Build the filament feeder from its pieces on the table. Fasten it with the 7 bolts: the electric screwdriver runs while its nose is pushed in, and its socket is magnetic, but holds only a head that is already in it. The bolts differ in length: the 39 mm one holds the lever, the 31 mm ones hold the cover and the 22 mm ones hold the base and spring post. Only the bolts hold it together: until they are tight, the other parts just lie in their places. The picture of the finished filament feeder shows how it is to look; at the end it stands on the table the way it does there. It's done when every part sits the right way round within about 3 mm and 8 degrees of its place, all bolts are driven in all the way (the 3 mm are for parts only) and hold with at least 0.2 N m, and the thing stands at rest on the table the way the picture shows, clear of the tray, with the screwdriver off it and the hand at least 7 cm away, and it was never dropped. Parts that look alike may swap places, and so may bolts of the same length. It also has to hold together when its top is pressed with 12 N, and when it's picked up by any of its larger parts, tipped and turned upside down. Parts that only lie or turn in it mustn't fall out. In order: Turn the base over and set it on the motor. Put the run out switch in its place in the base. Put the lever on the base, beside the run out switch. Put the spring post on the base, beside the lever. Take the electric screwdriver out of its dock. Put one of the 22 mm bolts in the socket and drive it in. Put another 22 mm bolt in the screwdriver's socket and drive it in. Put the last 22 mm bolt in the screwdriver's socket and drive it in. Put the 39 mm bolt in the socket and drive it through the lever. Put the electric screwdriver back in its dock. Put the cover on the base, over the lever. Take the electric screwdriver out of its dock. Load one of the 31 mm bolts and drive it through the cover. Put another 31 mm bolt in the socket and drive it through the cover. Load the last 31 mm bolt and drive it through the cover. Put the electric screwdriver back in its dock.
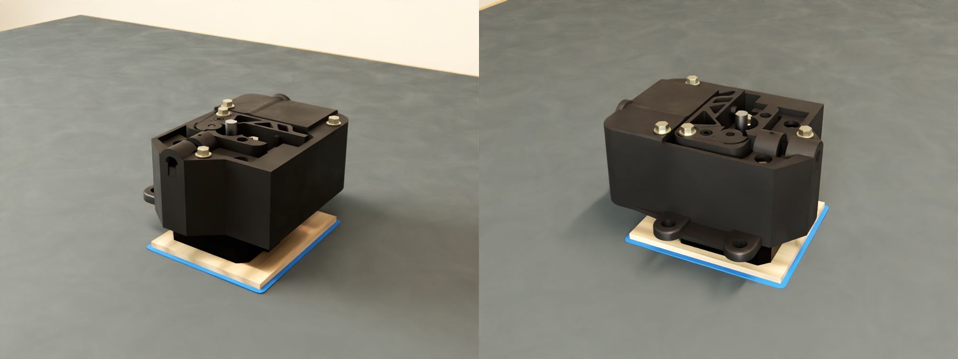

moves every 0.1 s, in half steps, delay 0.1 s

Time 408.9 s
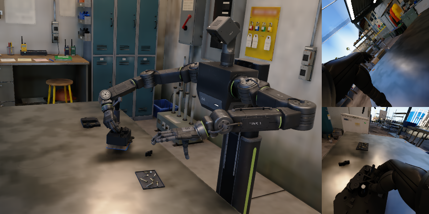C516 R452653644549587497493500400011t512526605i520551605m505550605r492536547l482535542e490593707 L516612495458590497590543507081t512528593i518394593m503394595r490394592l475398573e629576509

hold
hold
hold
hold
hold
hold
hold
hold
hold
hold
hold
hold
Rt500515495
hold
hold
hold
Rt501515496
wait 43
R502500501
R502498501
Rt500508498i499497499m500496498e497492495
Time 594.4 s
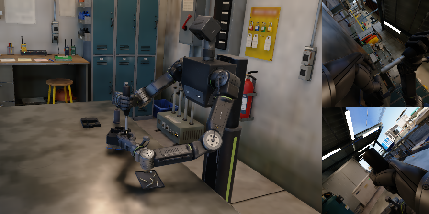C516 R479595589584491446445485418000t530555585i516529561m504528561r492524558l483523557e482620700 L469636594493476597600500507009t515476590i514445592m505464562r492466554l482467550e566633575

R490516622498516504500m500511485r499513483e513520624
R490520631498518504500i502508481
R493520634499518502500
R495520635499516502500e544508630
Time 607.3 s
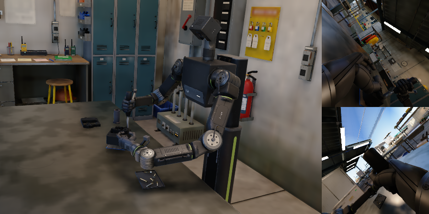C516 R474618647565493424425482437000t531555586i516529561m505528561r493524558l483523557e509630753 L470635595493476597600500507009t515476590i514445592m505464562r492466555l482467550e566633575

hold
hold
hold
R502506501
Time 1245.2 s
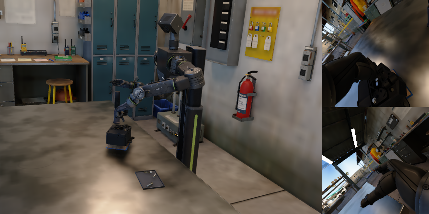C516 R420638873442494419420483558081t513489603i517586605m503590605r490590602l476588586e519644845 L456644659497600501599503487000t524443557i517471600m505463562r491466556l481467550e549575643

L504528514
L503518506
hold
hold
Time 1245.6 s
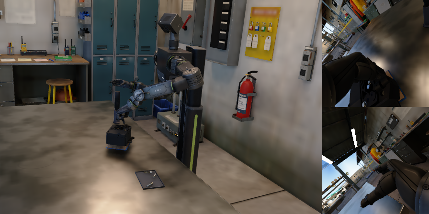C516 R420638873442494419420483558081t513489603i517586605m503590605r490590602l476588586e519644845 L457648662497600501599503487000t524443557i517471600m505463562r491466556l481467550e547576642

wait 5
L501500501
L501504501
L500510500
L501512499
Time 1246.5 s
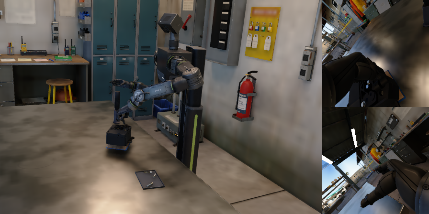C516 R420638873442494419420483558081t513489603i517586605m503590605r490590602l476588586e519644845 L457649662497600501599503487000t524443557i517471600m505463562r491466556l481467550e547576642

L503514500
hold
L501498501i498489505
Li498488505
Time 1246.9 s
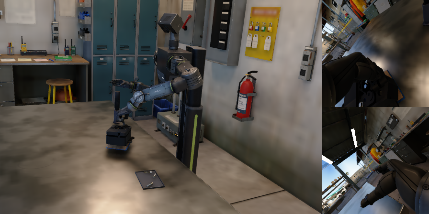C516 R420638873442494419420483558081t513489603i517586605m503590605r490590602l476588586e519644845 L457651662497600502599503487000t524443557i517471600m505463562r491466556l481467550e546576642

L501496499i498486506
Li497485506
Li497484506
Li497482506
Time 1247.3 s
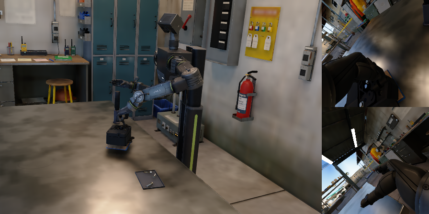C516 R420638873442494419420483558081t513489603i517586605m503590605r490590602l476588586e519644845 L457650662497600502599503487000t524443557i516471600m505463562r491466556l481467550e547576642

Li497482506
Li496481506
Li496479507
Li496478507
L501500501i496479506
L500502503
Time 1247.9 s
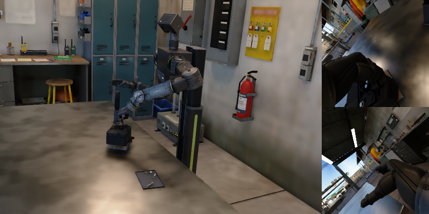C516 R420638873442494419420483558081t513489603i517586605m503590605r490590602l476588586e519644845 L457650662497600501599503487000t524443559i515463603m505463562r491466556l481467550e547576642

L499502501i499492502
L500504500t495517508
L503504497i499495502
Lt496507503i499496501
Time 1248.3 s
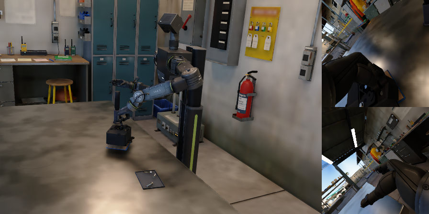C516 R420638873442494419420483558081t513489603i517586605m503590605r490590602l476588586e519644845 L457650662497600501599503487000t521457565i514457605m505463562r491466555l481467550e546576642

L504504498t498504501
L504504501
Li500500501
L503504500i500501500
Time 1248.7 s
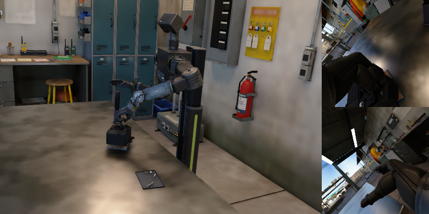C516 R420638873442494419420483558081t513489603i517586605m503590605r490590602l476588586e519644845 L457650662497600501599503487000t518462567i514456605m505463562r491466555l481467550e547576642

hold
hold
Li500501500
Li500502500
hold
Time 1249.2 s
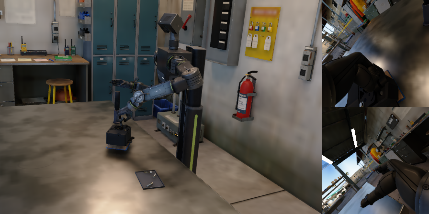C516 R420638873442494419420483558081t513489603i517586605m503590605r490590602l476588586e519644845 L457650662497600501599503487000t518462567i514457605m505463562r491466555l481467550e547576642

Li500502499
hold
Li500502499
Li500499500
L503500500
L503488500i500497501
L503472500i500502500
L500456500i500501500
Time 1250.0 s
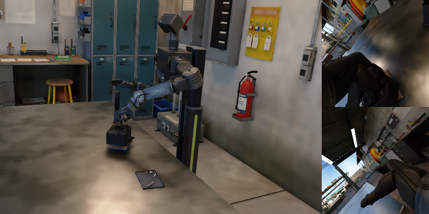C516 R420638873442494419420483558081t513489603i517586605m503590605r490590602l476588586e519644845 L457650662497600501599503487000t518462567i514457605m505463562r491466555l481467550e547576642

L500450503i500503499
L500452503
L500460503i500499500
L500474500
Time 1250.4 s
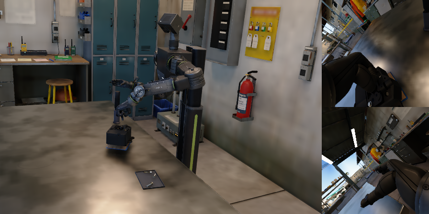C516 R420638873442494419420483558081t513489603i517586605m503590605r490590602l476588586e519644846 L457643662497600501599503487000t518463567i515462604m505463562r491466555l481467550e550575643

Li500499501
Li500499500
hold
Li500499501
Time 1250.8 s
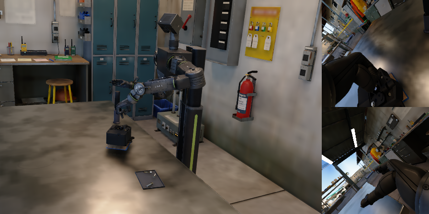C516 R420638873442494419420483558081t513489603i517586605m503590605r490590602l476588586e519644845 L457640662497600501599503487000t518463567i515461604m505463562r491466555l481467550e551575643

hold
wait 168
B500502500
B500507502
B499515504
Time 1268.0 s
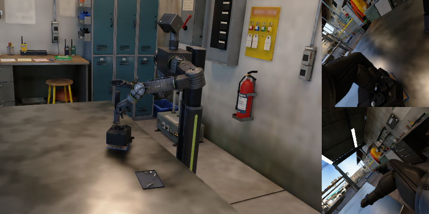C516 R420638873442494419420483558081t513489603i517586605m503590605r490590602l476588586e519644845 L457640662497600501599503487000t518463567i515460604m505463562r491466555l481467550e551575643

B498524507
B498533509
B498541511
B498548512
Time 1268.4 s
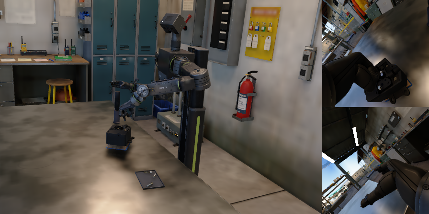C516 R421639859444494417419483556081t513489603i517586605m503590605r490590602l476588586e521644836 L463640649497600501599503489000t518463567i515460604m505463562r491466555l481467550e556575634

B497553514
B496558515
B496562516
B496566517
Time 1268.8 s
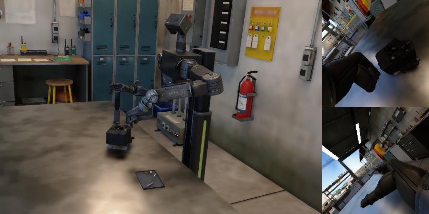C516 R425639832447494415417484553081t513489603i517586605m503590605r490590602l476588586e525644814 L475640624497600501600503493000t518463567i515460604m505463562r491466555l481467550e569575613

B496568518
B496568518
B495568518
B495566518
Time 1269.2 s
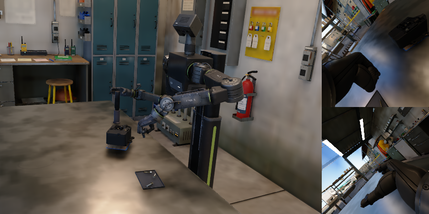C516 R431638797452494412414483548081t513489603i517586605m503590605r490590602l476588586e532644785 L493640592497600501600503499000t518463567i515460604m505463562r491466555l481467550e586575588

B496563517
B497560516
B497555514
B497549513
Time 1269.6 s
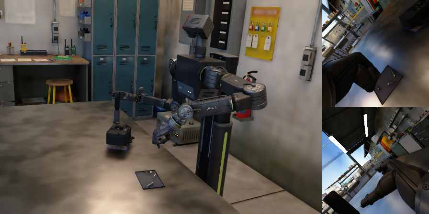C516 R439638766456494410412483544081t513489603i517586605m503590605r490590602l476588586e540644759 L511640565497600501600503504000t518463567i515460604m505463562r491466555l481467550e604575564

B497542511
B498534509
B499526507
B499518505
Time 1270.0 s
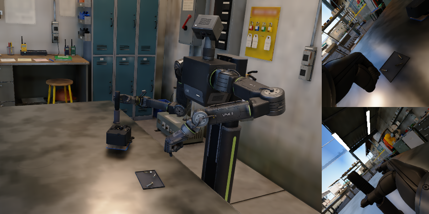C516 R444638747459494409410483541081t513489603i517586605m503590605r490590602l476588586e546644741 L523640548497600501600503507000t518463567i515460604m505463562r491466555l481467550e617575549

B499509502
hold
hold
hold
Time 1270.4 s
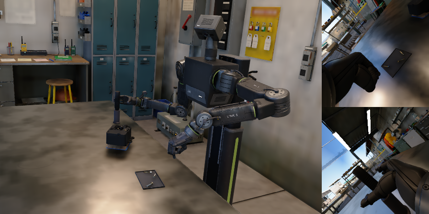C516 R445638743460494409410483541081t513489603i517586605m503590605r490590602l476588586e548644737 L525640544497600501600503507000t518463567i515460604m505463562r491466555l481467550e621575545

hold
hold
hold
hold
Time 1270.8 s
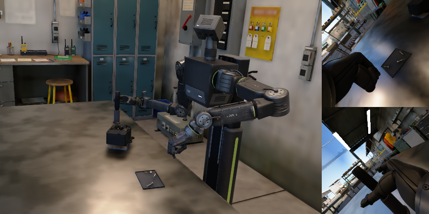C516 R445638743460494409410483541081t513489603i517586605m503590605r490590602l476588586e548644737 L525640545497600501600503507000t518463567i515460604m505463562r491466555l481467550e621575545

hold
hold
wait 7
E495499
E476496
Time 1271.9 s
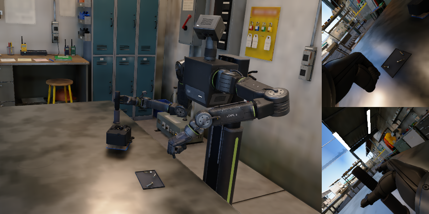C516 R445638743460494409410483541081t513489603i517586605m503590605r490590602l476588586e548644737 L525640545497600501600503507000t518463567i515460604m505463562r491466555l481467550e621575545

E446492
E413487
E383482
E362479
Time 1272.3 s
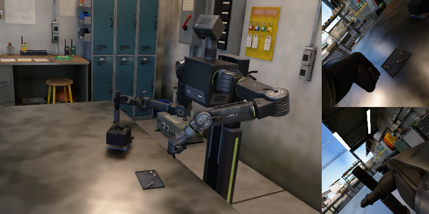C516 R445638743460494409410483541081t513489603i517586605m503590605r490590602l476588586e548644737 L525640545497600501600503507000t518463567i515460604m505463562r491466555l481467550e621575545

E350477
E350477
E362479
E384483
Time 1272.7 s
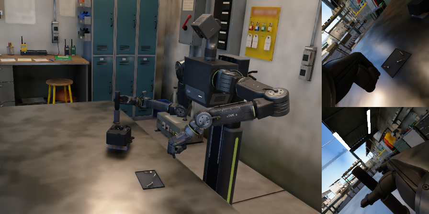C516 R445638743460494409410483541081t513489603i517586605m503590605r490590602l476588586e548644737 L525640545497600501600503507000t518463567i515460604m505463562r491466555l481467550e621575545

E416487
E451493
hold
hold
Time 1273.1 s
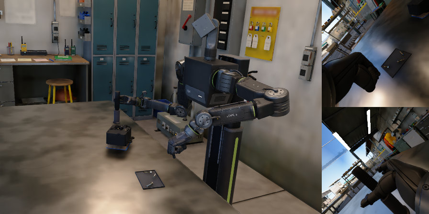C516 R445638743460494409410483541081t513489603i517586605m503590605r490590602l476588586e548644737 L525640545497600501600503507000t518463567i515460604m505463562r491466555l481467550e621575545

hold
hold
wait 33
R501500504t499502500i501502499m500498500r500498500l500499501
R504500520503500501500
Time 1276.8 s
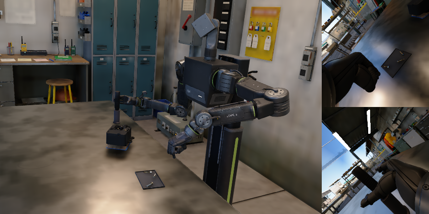C516 R445638743460494409410483541081t513489603i517586605m503590605r490590602l476588586e548644737 L525640545497600501600503507000t518463567i515460604m505463562r491466555l481467550e621575545

R508500537504500501500
R501500537507500502500i500503499
R495500525507498502500
R485500500
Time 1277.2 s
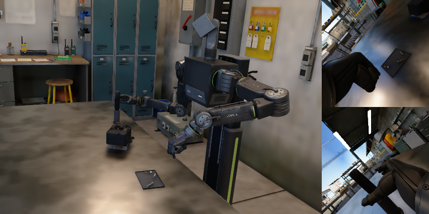C516 R446639748460495408410482540081t512491603i518584606m503588605r490588602l476586587e547643739 L525640545497600501600503507000t518463567i515460604m505463562r491466555l481467550e621575545

R483498480
R488498476
hold
hold
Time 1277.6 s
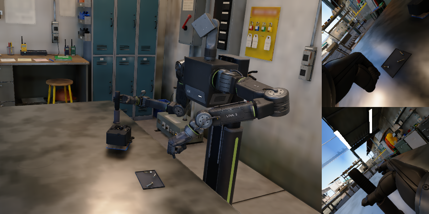C516 R443638746461497408410481539081t512491603i518586605m503588605r490588602l476586587e545643739 L525640545497600501600503507000t518463567i515460604m505463562r491466555l481467550e621575545

hold
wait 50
R496500495
R489502478
R482502462502502499500
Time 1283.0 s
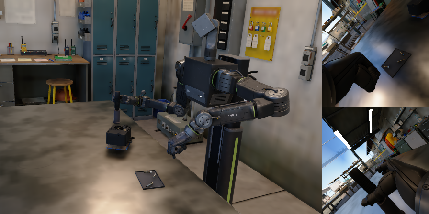C516 R443638745461497408410481539081t512491603i518586605m503588605r490588602l476586587e545644739 L525640545497600501600503507000t518463567i515460604m505463562r491466555l481467550e621575545

R476502451
R474500445
R476498443
R478498444
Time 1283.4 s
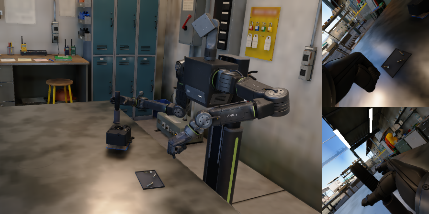C516 R439639738460498408410481540081t512491603i518586605m503588605r490588602l476586587e544645735 L525640545497600501600503507000t518463567i515460604m505463562r491466555l481467550e621575545

R482498451
R485500461
R488500468
R491500478
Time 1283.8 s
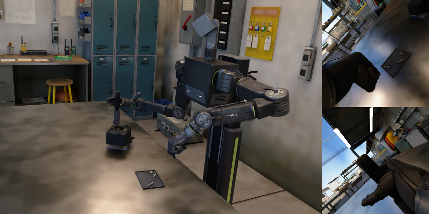C516 R436639729460498408410481540081t512491603i518586605m503588605r490588602l476586587e543646732 L525640545497600501600503507000t518463567i515460604m505463562r491466555l481467550e621575545

hold
hold
hold
hold
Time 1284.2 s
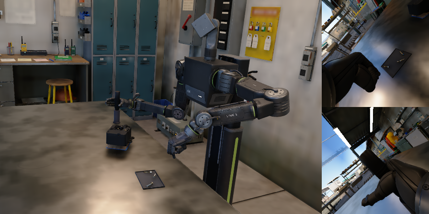C516 R434639726460498408410481540081t512491603i518586605m503588605r490588602l476586587e542647730 L525640545497600501600503507000t518463567i515460604m505463562r491466555l481467550e621575545

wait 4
Rt501500501
Rt502501501i500492502m500497500
Rt507516503i500466497m500482498r500488501l500497501
Rt512539499i499448474m501452478r500462493l501479505
Rt513554487i500460452m501452459r502446468l505451493
Rt509542484i499484454m501469454r502458450l506448466
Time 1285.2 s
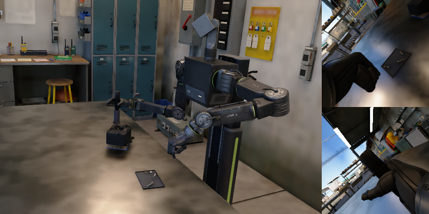C516 R434639726460498408410481540037t519507606i518549601m503564601r489572602l477580590e542647730 L525640545497600501600503507000t518463567i515460604m505463562r491466555l481467550e621575545

Rt504527484i500502474r502482459l506470456
Rt502512489i500505486m500499487
Rt500509492i501506487m500500489r500501486l499503481
Rt499509491i501507487m500501488r500502485l499503481
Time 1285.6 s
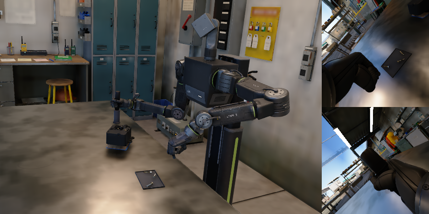C516 R434639725460497408410481540000t528547592i517531565m504533566r492530564l483529563e542647730 L525640544497600501600503507000t518463567i515460604m505463562r491466555l481467550e621575545

Rt500508494i501507485m500501487r500502484l499504480
Rt501506495i501508485m501501485r500503483l499506479
Rt501506496i501509484m501502485r500504482l498507478
R504494507m501503484r500505481l499506479
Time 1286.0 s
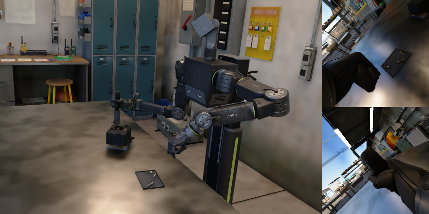C516 R434639725460497408410481540000t529551586i517531564m504532565r492529563l482528562e542647730 L525640544497600501600503507000t518463567i515460604m505463562r491466555l481467550e621575545

R504474505t500507496m500504483r500506480l498507478
R504454505m500504482l498508477
R504436505t500508496i501509484r500506479l498508477
R503430503m500504481r499508478
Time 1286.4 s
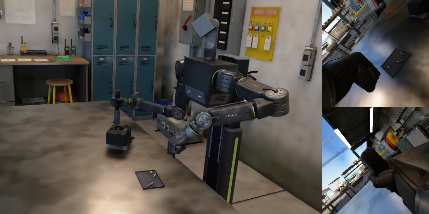C516 R434636726460497408410481540000t529551586i517530564m505532565r492528563l483527561e542646731 L524640545497600501600503507000t518463567i515460604m505463562r491466555l481467550e621575545

R501426504t500509496i500509483l498509478
R501422504r500506479l498509477e503482549
R503410503t499510494m500505481r500506478l498509478
R505404503t499511493m500504480l498508476
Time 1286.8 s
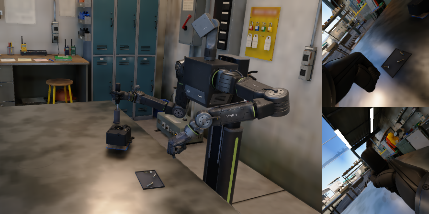C516 R434624726460497408410482540000t529551587i516530563m504531564r492528562l483527561e543645736 L525640545497600501600503507000t518463567i515460604m505463562r491466555l481467550e621575545

R505410503l498509477
R503432501t499512493i501509483m500504479r500507477l498509476
R502460499t499512492
Ri501509482r500507476l498509476
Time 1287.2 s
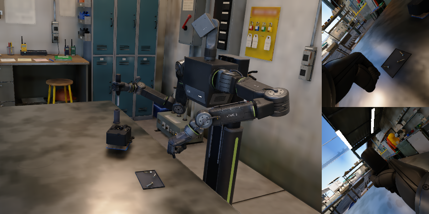C516 R435611726460498408410481540000t529552587i516530563m504531564r492527562l483526561e543641745 L525640545497600501600503507000t518463567i515460604m505463562r491466555l481467550e621575545

R502492499m501505479r499507477
Rt498512492
hold
Ri500509482r499509477
